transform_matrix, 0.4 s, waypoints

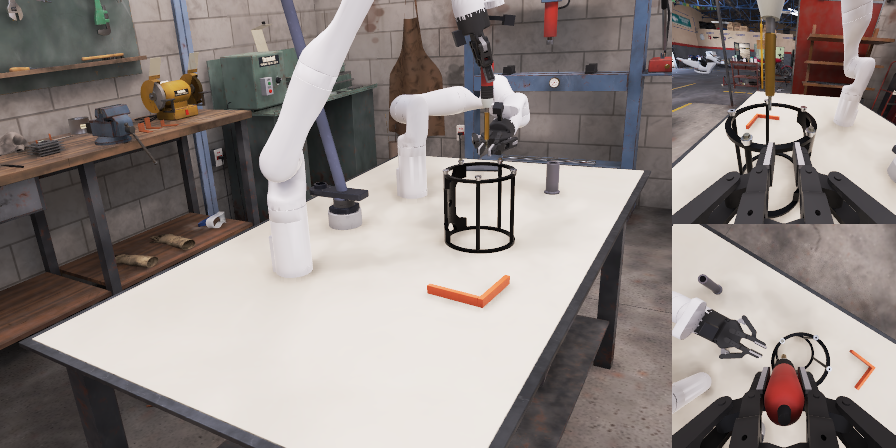R 400 87 428, 24 14 -96, 52 -85 0, 31. L 374 161 214, 4 -98 -17, -100 -5 6, 20. Camera 917 -1345 588, -54 77 -34, 83 55 -8
right matrix: 0.820 0.522 0.237 0.400 0.503 -0.853 0.139 0.087 0.275 0.005 -0.962 0.428; gripper: 0.031
left matrix: 0.070 -0.997 0.043 0.374 -0.165 -0.054 -0.985 0.161 0.984 0.062 -0.169 0.214; gripper: 0.020

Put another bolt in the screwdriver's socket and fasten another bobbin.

right matrix: 0.876 0.406 0.260 0.459 0.391 -0.914 0.107 0.045 0.281 0.008 -0.960 0.420; gripper: 0.001
left matrix: 0.525 -0.850 0.047 0.353 -0.266 -0.216 -0.940 0.249 0.809 0.480 -0.339 0.202; gripper: 0.018
